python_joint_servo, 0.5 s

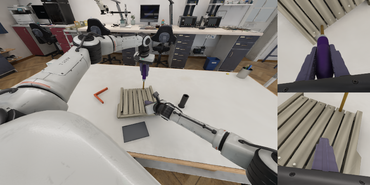R joints 71 -11 -106 60 43 -20 -137, 524 288 804, 40 71 -58, 87 -49 0, 0. L joints 100 38 -108 50 97 -75 26, 657 406 935, 23 8 -97, -27 96 2, 30. Torso joints 334. Base. Head 38 42. Camera 133 51 1310, 58 46 -67, 62 -78 0
right.servo_j([1.241, -0.195, -1.853, 1.041, 0.750, -0.352, -2.384])
right.gripper.move(0.000)
left.servo_j([1.747, 0.669, -1.878, 0.867, 1.684, -1.303, 0.459])
left.gripper.move(0.030)
torso.move(0.334)
base.move(0.000, 0.000, 0.000)
head.move(0.670, 0.736)

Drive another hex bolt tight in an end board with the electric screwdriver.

right.servo_j([1.244, -0.208, -1.876, 1.018, 0.789, -0.348, -2.401])
right.gripper.move(0.001)
left.servo_j([1.734, 0.666, -1.877, 0.855, 1.689, -1.292, 0.451])
left.gripper.move(0.020)
head.move(0.673, 0.736)
